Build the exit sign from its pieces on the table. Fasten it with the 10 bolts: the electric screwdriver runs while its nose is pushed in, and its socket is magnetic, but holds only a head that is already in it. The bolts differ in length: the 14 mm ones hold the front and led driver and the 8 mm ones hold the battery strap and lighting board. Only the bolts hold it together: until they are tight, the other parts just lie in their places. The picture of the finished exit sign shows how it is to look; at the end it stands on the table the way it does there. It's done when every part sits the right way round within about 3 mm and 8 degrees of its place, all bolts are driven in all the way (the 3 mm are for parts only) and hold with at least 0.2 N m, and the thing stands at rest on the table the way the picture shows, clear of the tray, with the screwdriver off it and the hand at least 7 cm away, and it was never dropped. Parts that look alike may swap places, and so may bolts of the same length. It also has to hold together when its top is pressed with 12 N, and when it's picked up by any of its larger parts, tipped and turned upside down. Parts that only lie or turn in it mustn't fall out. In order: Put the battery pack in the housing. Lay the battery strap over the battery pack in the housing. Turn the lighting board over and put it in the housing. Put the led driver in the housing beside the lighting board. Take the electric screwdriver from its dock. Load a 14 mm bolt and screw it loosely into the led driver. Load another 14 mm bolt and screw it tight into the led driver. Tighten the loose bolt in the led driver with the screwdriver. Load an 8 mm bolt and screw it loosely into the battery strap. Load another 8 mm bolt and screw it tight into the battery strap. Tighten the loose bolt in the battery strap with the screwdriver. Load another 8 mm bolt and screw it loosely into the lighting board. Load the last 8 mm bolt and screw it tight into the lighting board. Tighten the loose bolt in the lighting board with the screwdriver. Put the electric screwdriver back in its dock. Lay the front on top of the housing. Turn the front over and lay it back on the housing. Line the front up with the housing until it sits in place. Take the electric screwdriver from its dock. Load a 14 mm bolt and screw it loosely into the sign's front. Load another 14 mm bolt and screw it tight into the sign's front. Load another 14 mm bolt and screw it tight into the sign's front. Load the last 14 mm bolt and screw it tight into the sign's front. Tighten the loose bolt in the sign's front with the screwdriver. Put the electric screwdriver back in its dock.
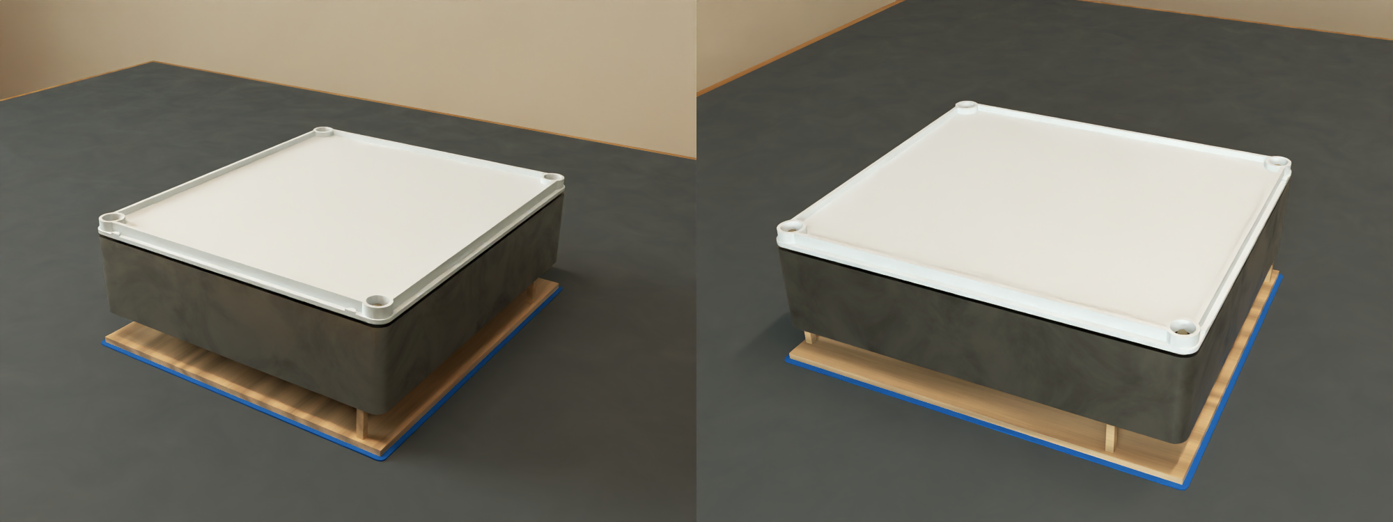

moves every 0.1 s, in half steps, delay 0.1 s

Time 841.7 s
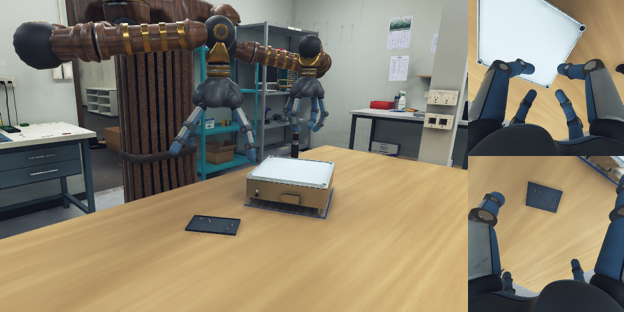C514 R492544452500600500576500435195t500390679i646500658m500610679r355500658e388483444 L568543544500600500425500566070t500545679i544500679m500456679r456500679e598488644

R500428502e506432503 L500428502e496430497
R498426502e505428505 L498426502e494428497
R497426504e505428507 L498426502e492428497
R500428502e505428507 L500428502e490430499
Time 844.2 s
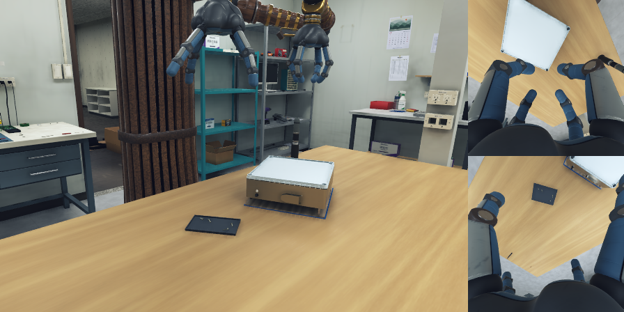C514 R492501452500600500576500435195t500390679i646500658m500610679r355500658e388439444 L568501544500600500425500566070t500545679i544500679m500456679r456500679e597444644

hold
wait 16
R497506504500498500500t500506500m500494500 L499502510500498500500
R497518506500492500500t500512500m500488500 L501510522500496500500
R497540510500484500500t500512500m500488500 L504516543500492500500
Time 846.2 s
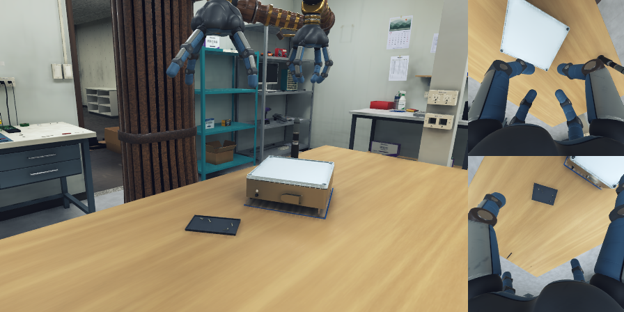C514 R492503452500600500577500436193t500394679i646500658m500606679r355500658e388440444 L568501545500600500424500565070t500545679i544500679m500456679r456500679e597445644

R496564514500474500500t500509500m500488500 L507522568500486500500
R498580518498468500500t500506500m500488500e501536508 L507528586500484500500e485522585
R495590520498466500500t500505500m500488500 L508534594500482500500
R494594517500464500500t500505499m500488500 L510536596500480500500
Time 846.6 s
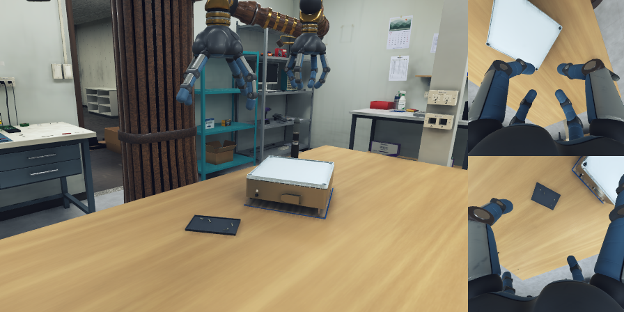C514 R491518455500600500588500453164t500406679i646500658m500590679r355500658e387446445 L570507560500600499418501557070t500545679i544500679m500456679r456500679e594449659

R492592513500464500500t500507499m500488500e501536510 L512538596500480500500e465522600
R494592511500464498500t500508500m500488500 L512538594502482500500
R494592513500464498500t500509500m500488500e507532509 L514534595502480500500
R492594517498464500500t500509500m500488500 L512534594502480500500
